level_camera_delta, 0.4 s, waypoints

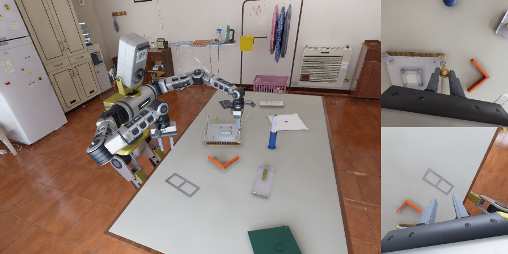R -167 602 830, 0 100 0, -99 0 -12, 37. L 230 722 1163, 1 100 -7, -33 -6 -94, 23. Base. Camera 873, -5 52 85, 100 9 0

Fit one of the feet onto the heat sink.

R500500500500500500500 L502507501500500500487 B500500500
